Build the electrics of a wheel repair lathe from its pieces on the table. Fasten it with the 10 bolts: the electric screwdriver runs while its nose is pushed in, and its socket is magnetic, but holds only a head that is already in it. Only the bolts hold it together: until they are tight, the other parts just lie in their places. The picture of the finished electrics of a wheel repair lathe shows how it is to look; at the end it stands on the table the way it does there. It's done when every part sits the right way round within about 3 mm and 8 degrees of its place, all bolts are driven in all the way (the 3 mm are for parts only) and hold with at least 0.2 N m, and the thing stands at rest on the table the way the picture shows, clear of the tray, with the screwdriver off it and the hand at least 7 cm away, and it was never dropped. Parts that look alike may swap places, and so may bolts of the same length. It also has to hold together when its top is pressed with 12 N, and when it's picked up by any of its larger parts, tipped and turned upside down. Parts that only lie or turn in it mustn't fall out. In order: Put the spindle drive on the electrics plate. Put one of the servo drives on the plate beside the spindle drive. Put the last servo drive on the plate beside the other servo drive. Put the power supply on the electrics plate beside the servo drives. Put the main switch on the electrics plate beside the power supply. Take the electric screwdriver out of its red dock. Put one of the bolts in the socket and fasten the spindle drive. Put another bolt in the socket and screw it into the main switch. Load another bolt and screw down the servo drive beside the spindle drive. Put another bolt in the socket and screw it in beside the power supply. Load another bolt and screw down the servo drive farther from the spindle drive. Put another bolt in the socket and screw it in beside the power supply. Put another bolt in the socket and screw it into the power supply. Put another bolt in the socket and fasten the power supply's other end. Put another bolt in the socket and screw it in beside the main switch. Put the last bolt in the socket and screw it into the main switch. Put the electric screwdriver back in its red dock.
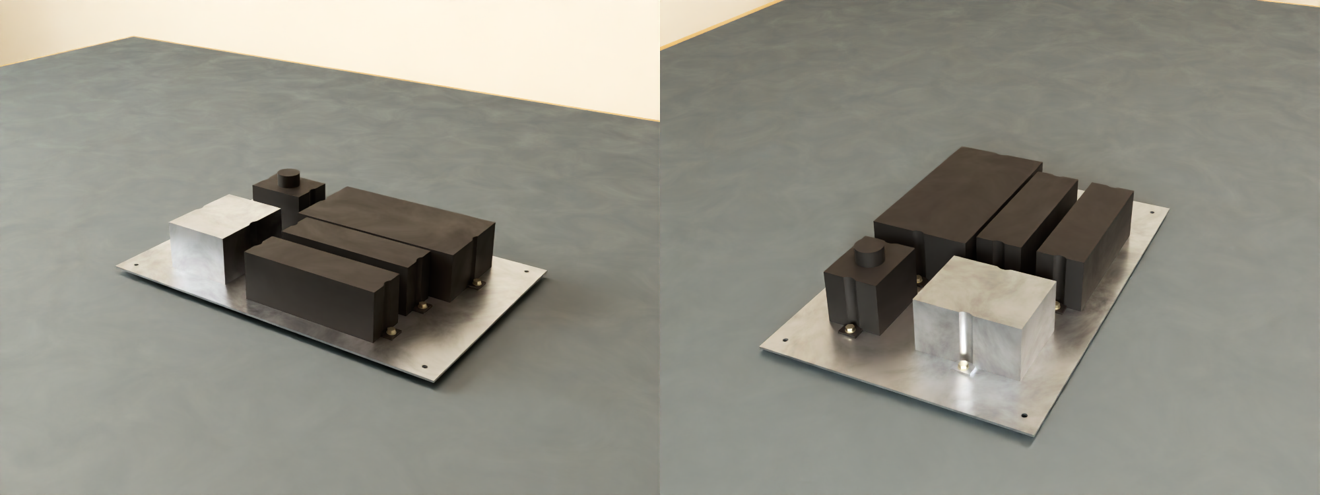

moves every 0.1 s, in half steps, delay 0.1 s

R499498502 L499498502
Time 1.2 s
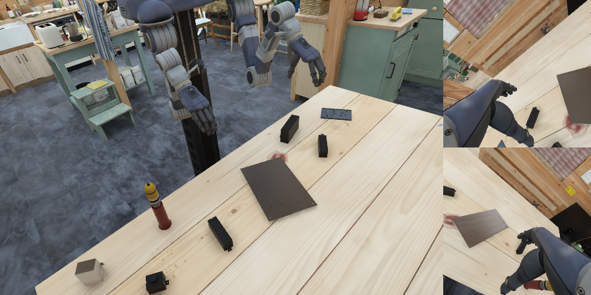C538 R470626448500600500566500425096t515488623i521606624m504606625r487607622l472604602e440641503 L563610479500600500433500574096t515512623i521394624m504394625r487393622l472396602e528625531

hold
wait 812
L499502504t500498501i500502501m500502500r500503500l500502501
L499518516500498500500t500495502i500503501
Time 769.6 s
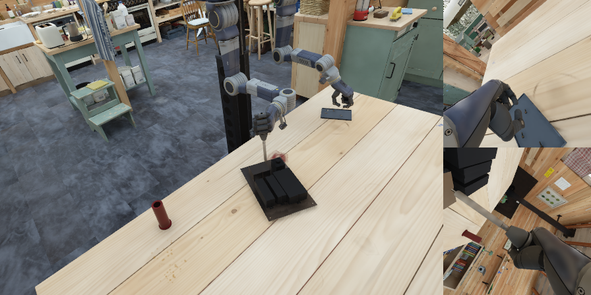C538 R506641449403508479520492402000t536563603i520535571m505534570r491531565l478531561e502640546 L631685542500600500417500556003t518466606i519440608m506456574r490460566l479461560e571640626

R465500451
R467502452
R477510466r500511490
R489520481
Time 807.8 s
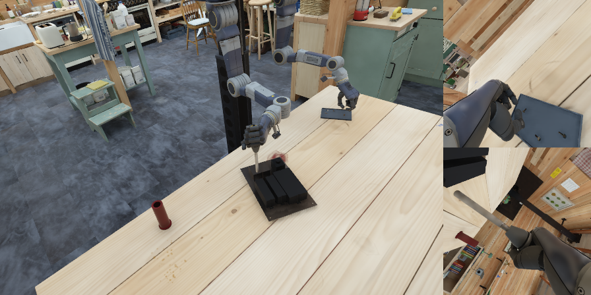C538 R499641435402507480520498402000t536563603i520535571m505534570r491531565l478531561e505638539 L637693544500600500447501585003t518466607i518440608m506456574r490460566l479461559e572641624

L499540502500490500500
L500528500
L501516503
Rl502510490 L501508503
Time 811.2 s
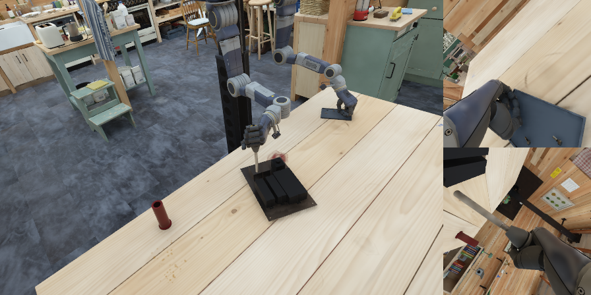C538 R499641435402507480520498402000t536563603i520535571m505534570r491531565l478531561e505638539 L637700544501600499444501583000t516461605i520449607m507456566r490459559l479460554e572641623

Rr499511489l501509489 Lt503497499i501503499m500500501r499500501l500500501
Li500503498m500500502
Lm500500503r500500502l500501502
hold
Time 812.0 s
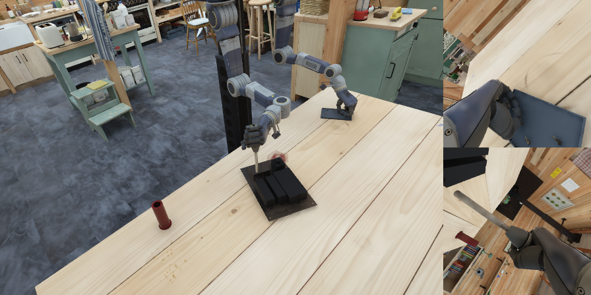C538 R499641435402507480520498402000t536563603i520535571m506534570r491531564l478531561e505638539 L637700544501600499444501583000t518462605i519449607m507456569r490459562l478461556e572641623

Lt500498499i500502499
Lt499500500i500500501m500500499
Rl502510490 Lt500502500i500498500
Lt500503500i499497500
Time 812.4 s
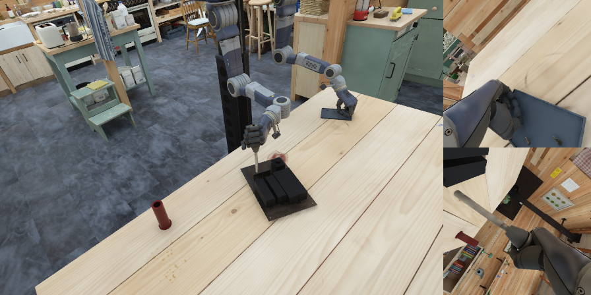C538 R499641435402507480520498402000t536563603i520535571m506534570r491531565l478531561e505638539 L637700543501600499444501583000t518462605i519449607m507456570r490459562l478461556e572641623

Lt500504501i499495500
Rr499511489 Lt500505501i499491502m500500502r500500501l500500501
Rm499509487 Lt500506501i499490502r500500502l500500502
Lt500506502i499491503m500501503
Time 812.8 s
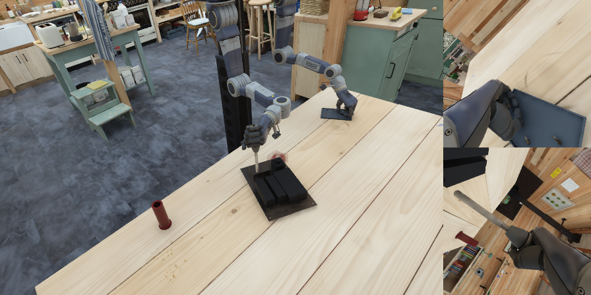C538 R499641435402507480520498402000t536563603i520535571m506534570r491531565l478531561e505638539 L637700544501600499444501583001t518466605i519444606m507456570r490459563l478461557e572641623

Lt499505501i498493502m499500502r500500502l500500502
Lt500501501i499499501m499500503r500501502
Lt500495499i500504499m500500501r500501500l501500500
Rr498511490 Lt501489496i502510496m500500497r500500497l501500498
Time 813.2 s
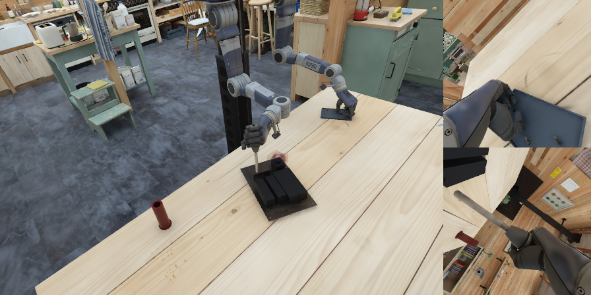C538 R499641435402507480520498402000t536563603i520535571m505534570r491531565l478531561e505638539 L637700544501600499444501583007t518469606i518439607m506457573r490460565l478461559e572641623

Lt502485493i503514493
Lt501491496i502508497m500500497r500500497l501500497
Lt499506503i498491505m500500504r500500502l500500502
Li496489506l500500502
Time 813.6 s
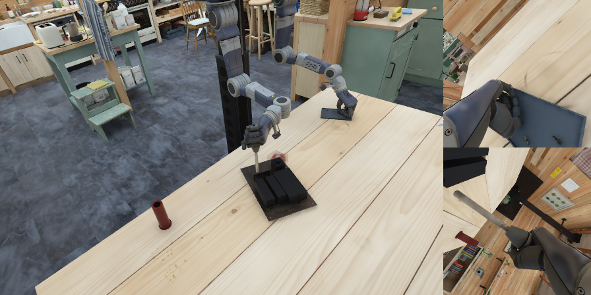C538 R499641435402507480520498402000t536563603i520535571m505534570r491531565l478531561e505638539 L637701544500600500444501583000t519459603i521448604m506457570r490460562l479461556e572641623

L499494502t499506503i496488505r500499503
L501478503i496490505r500500502l500500502
Rr499511489 L501462503
Rm500509487 L502454501i500502500
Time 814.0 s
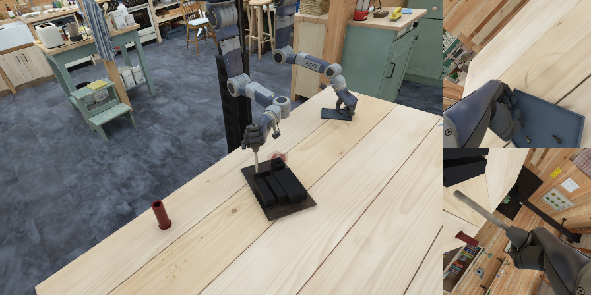C538 R499641435402507480520498402000t536563603i520535571m505534570r491531565l478531561e505638539 L637697544500600500444501583005t517466606i517435610m506457574r490460566l479461559e571641624

L500458500i501505498
L500466500
L499474502i501503498
L501482503
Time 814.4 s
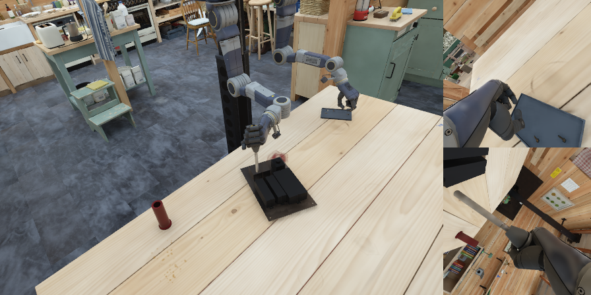C538 R499641435402507480520498402000t536563603i520535571m505534570r491531565l478531561e505638539 L637689544501600500444501583004t517466606i518439609m506457574r490460566l479461560e572641624

L502488501
hold
L499496502
Rr500511489
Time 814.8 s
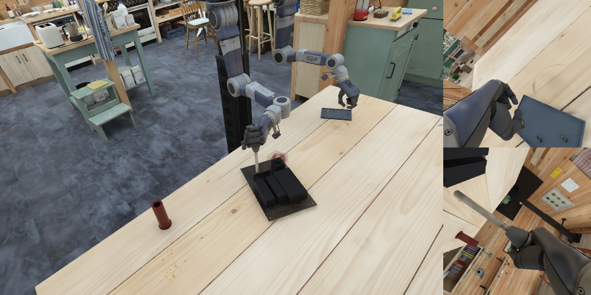C538 R499641435402507480520498402000t536563603i520535571m505534570r491531565l478531561e505638539 L637687544500600500444500583003t517466606i518440608m506457574r490460566l479461560e572641623

hold
hold
hold
Rl501510490
hold
Rr499511489
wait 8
Rr498511489
hold
hold
hold
hold
hold
hold
hold
Rr499511489
hold
hold
hold
hold
hold
Rr500511490
hold
hold
Rm501509487
hold
hold
hold
Ri501508484m500508487r499511489
hold
hold
hold
Rm499509487
hold
Rr498511489
hold
hold
hold
Rt498504498
hold
Rt498504497
Rt499503498
Rr499511489
Rt499502499m500508487
hold
Rt499503499
hold
Rt499503499r500511489
hold
Ri502508485
Rt499503498
hold
hold
hold
hold
hold
Rr499511489
Ri501508485
hold
hold
Rl501509489
hold
Rr498510489
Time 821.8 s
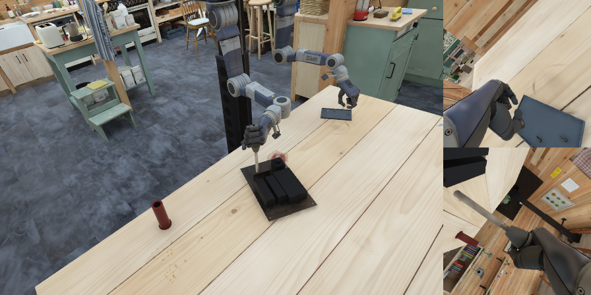C538 R499641435402507480520498402000t536563603i520535571m505534570r491531565l478531561e505638539 L637687544500600500444500583003t517466606i518440608m506457574r490460566l479461560e572641623

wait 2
Rl502510490
Rt498503498
Rt498504498
Rm501509487
Rt499503499r499511490
Rt499502499 L491498506500494500500
L476498511500482500500
Rm500508487 L460498514500474500500
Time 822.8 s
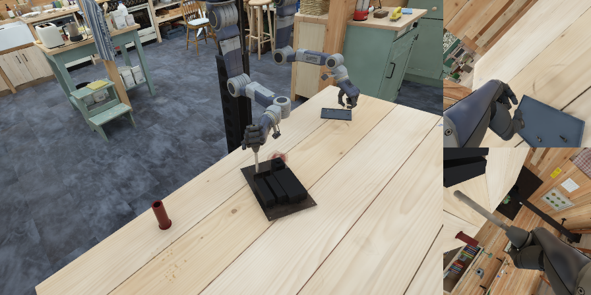C538 R499641435402507480520498402000t536563603i520535571m506534570r491531565l478531561e505638539 L637687544500600500442500582003t517466606i518440608m506457574r490460566l479461560e571641624

Rr499511489 L449498519500468500500
L445498522500464500500
L446498520500464500500
L452498519502466501500
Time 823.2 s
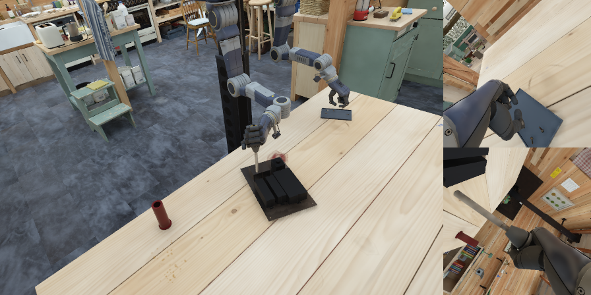C538 R499641435402507480520498402000t536563603i520535571m506534570r491531565l478531561e505638539 L625687548501600500423500564003t517466606i518440608m506457574r490460566l479461560e569640636

Rm499508487 L459498516502470501500
L468496512500478500500
L476498511499484502500
L482498510499488502500
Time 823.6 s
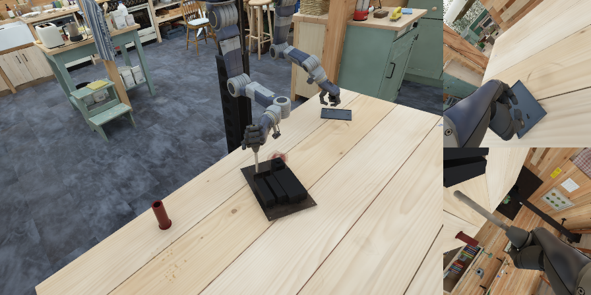C538 R499641435402507480520498402000t536563603i520535571m505534570r491531565l478531561e505638539 L617686551501600501412500547003t517466606i518440608m506457574r490460566l479461560e569639639

Rr500511490 L487500506500492500500
L491500503500496500500
L493500503502498501500
hold
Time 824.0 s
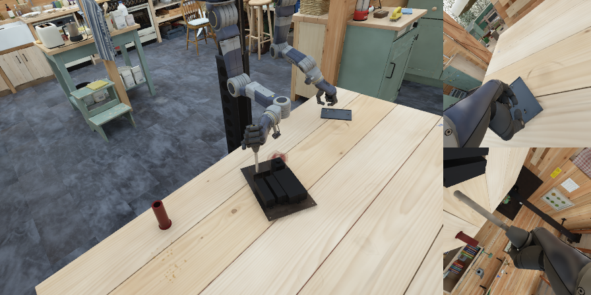C538 R499641435402507480520498402000t536563603i520535571m505534570r491531565l478531561e505638539 L614686552500600500409500542003t517466606i518440608m506457574r490460566l479461560e569639639

hold
hold
Rr499511489
hold
hold
Rm500508487
hold
hold
hold
hold
Rr498511489
hold
hold
hold
hold
hold
hold
hold
Rr499511490
hold
hold
hold
hold
hold
Rl502510490
hold
Rr500511489
hold
hold
hold
Rl501510490
hold
Rr499511489
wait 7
Rr498511489
hold
hold
hold
hold
hold
Rr499511489
L499506502i500501500
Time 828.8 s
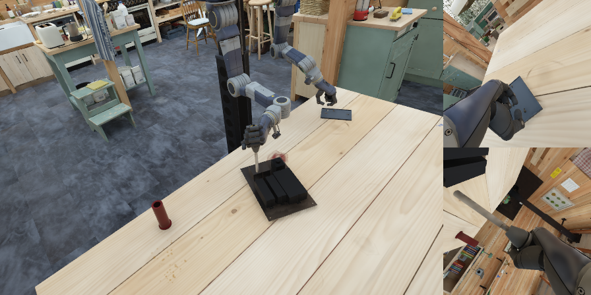C538 R499641435402507480520498402000t536563603i520535571m505534570r491531565l478531561e505638539 L614686552500600501409500542003t517466606i518440608m506457574r490460566l479461560e569639639

L499520502t501496498i501505498m500500498r500500498l500500498
L497536501498498499500t502490495i502511495m500500497r500500497l500500497
L499546502t502483490i503516490m500500497
L499544502t501485492i502513492m500500497r500500497l501500497
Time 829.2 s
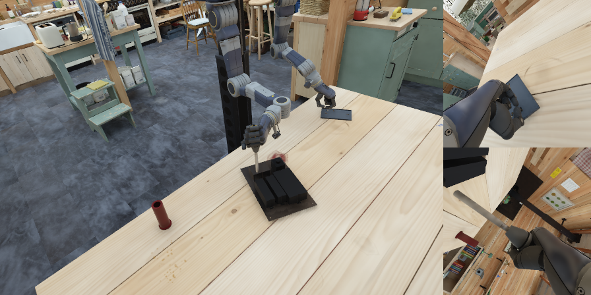C538 R499641435402507480520498402000t536563603i520535571m505534570r491531565l478531561e505638539 L614693552500600501409500541000t519459603i520448604m506457572r490460563l479461557e569639639

L499536502t502484491i503513492m500500497r500500497
L499524502t502483489i503515491m500500497r500500497l501499498
Rr500511489 L501514506t502482488i503516490m500500497r500500497l500500498
Rm501508487 L502506508500504500500t503481487i504517488m500500497l500500498
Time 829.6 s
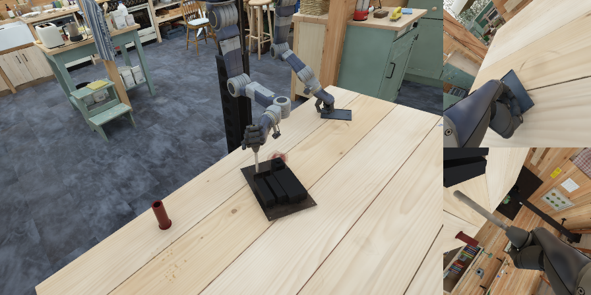C538 R499641435402507480520498402000t536563603i520535571m505534570r491531565l478531561e505638539 L614699552500600500409500541000t518458604i519448605m506457568r490460560l479460554e569639639

L502502511500510500500i504518488m500500497r500499497l500500498
L502500511499520502500t503480486i504518487m500500497l500499498
L504500512500530500500i504519487
L503500509500534500500t503479485m500499498r499499499l500499499
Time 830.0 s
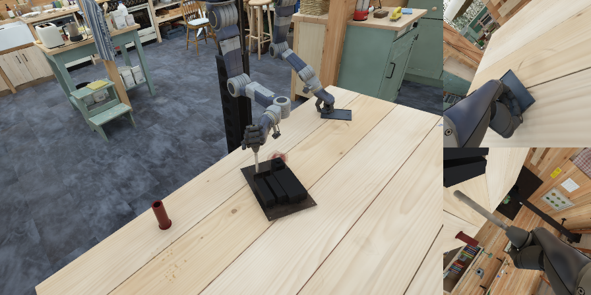C538 R499641435402507480520498402000t536563603i520535571m506534571r491531565l478531561e505638539 L615700553500600501414500551000t518458605i519448606m506456565r491459557l479460552e568638641

Rm500508486 L503500509500536500500i504519486l500499499
L505500510500536500500m500499499r499499499
Rr499511489 L506500509500536500500i504520485r500499499
Rm499508487 L505500508500538500500t503479484r500498499
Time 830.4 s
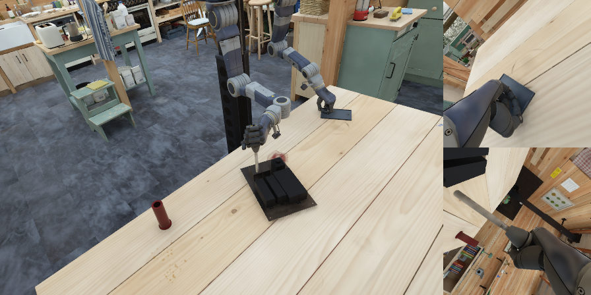C538 R499641435402507480520498402000t536563603i520535571m506534570r491531565l478531561e505638539 L616700555500600501434499575000t518458606i519448607m506455563r490458556l478459551e567637645

L505500508500538500500
L506500506498536499500
L507500504498536499500t504478483i505520484
L505500503500536500500
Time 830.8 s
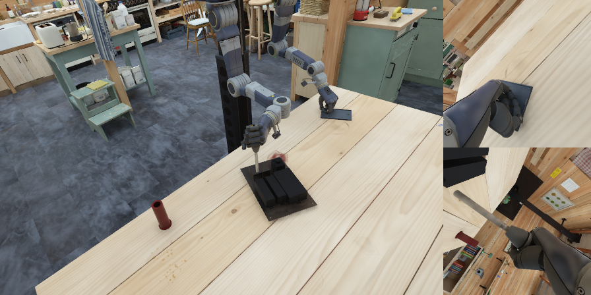C538 R499641435402507480520498402000t536563603i520535571m505534570r491531565l478531561e505638539 L617700556500600501457500590000t518458606i519449607m506455563r490457556l478458551e568637646

Rr498510489 L505498503500534500500
L505498503500532500500i505520484
L503500502500532500500
Rl501509490 L503496502500530500500
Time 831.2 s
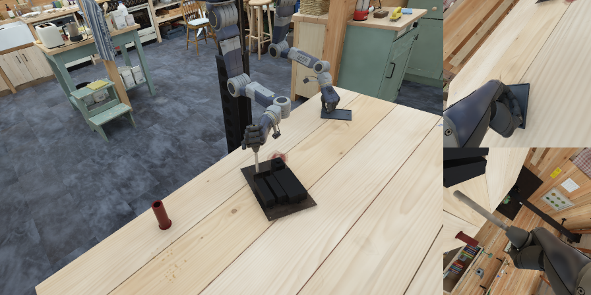C538 R499641435402507480520498402000t536563603i520535571m505534570r490531565l478531561e505638539 L618700556500600501480499598000t518458606i519449607m506455563r490457556l478458551e568638642

L503492502500524500500
L503482502500516500500t503480485i504518486m500500501r500501501
Rt498503498r499511489 L501468503t501489492i502510493m500502503r500502503l500501501
Rt498504498 L501460503t500502498i500497499m500500506r500501505l501502505
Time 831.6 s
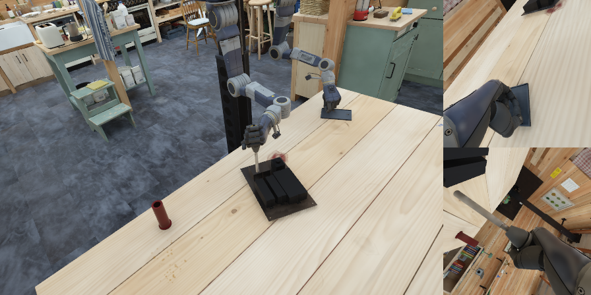C538 R499641435402507480520498402000t536563603i520535571m505534570r490531564l478531561e505638539 L619697556501600501493499600000t518458606i519449607m506455563r490457556l478459551e568639639

Rm500509487 L499460504t500506500i499493501m500500506r500501506l501502508
Rt499503499 L501464503t499507501i498492501m500500506r500501504
Rr500511489 L499472502m500500506r500500502
L500480500m500501504r500500502
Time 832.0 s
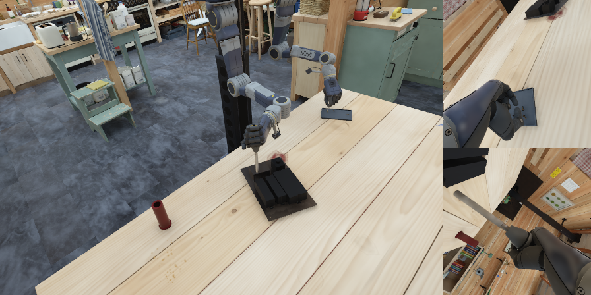C538 R499641435402507480520498402000t536563603i520535571m505534570r491531565l478531561e505638539 L619688556501600501493499600001t517465606i518441608m507456572r490459563l479461559e568639639

L500486500i500499500m500500502r500500502l500500501
Rt499503498 L499488502t500501500r500500502
Lr500500502
Lr500501501
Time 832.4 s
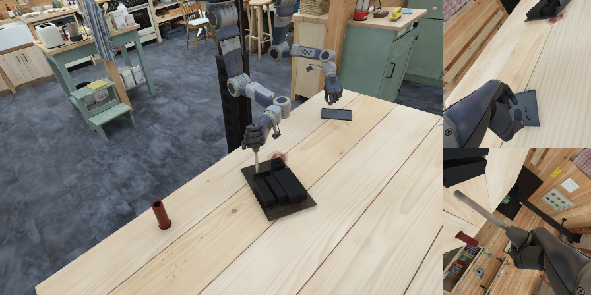C538 R499641435402507480520498402000t536563603i520535571m505534570r491531565l478531561e505638539 L619686556501600501493499600003t517466606i518440608m507457574r490459566l479461560e568639639

L499498502r500501501
Rl502510489
hold
hold
Rr499511490
hold
hold
hold
hold
hold
Rr498511489
Rl501510490
hold
hold
hold
hold
hold
hold
Rr499511490l502510490
hold
hold
hold
hold
hold
Rr500511489
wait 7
Rr499511489l501510490
hold
hold
hold
hold
hold
hold
Rr498510489
hold
hold
Rm501508487
hold
Rr499511489
hold
hold
Rm500508487
hold
hold
hold
Rm499508487r500511489
hold
hold
hold
hold
hold
Rr499511489
hold
Rl501509489
hold
hold
hold
Rm500509487
hold
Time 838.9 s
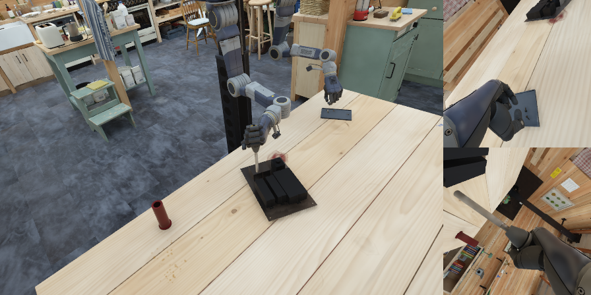C538 R499641435402507480520498402000t536563603i520535571m505534570r491531564l478531561e505638539 L619686556500600501493499600003t517466607i518440608m507457574r490460566l479461560e568639638

hold
L499500502498494499500
L499500502498484499500
Rl502510490 L499500502500474500500
Rr498511490 L500500500500468500500
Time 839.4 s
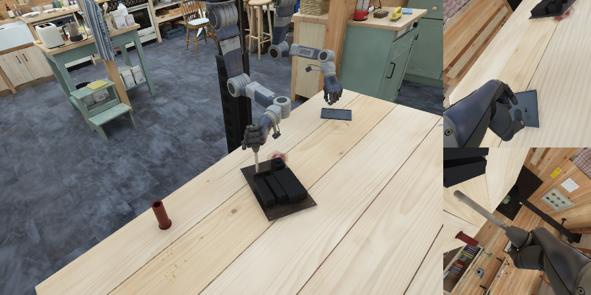C538 R499641435402507480520498402000t536563603i520535571m505534570r491531564l478531561e505638539 L619686556501600501482500598003t517466607i518440608m507457574r490460566l479461560e568638641

L500500500500464500500
L500500500500464500500
L501498498500466500500
L500500500500466500500
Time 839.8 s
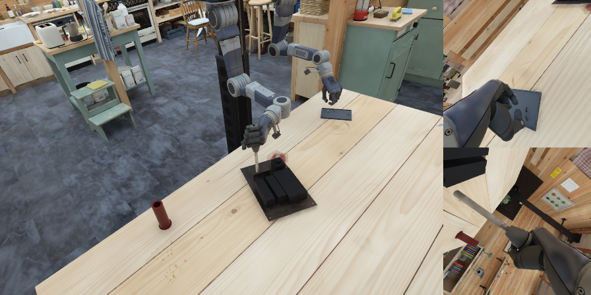C538 R499641435402507480520498402000t536563603i520535571m505534570r491531565l478531561e505638539 L619686556500600501457499590003t517466607i518440608m507457574r490460566l479461560e568638644

L500502500500464500500
L502500501500464500500
Rr499511489 L500500500498464499500
L500500500498464499500
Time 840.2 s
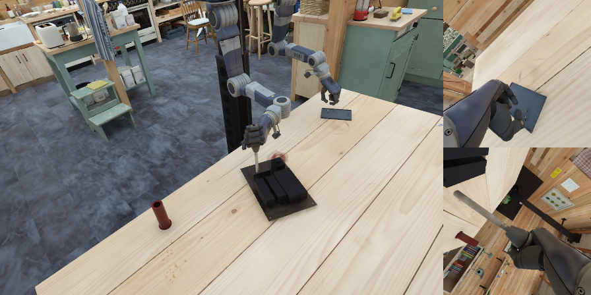C538 R499641435402507480520498402000t536563603i520535571m505534570r491531565l478531561e505638539 L620686555500600501434500575003t517466607i518440608m507457574r490460566l479461560e567637645

L500500500500464500500
L500500500500464500500
L502502501500466500500
Rr500511490 L503502499500466500500
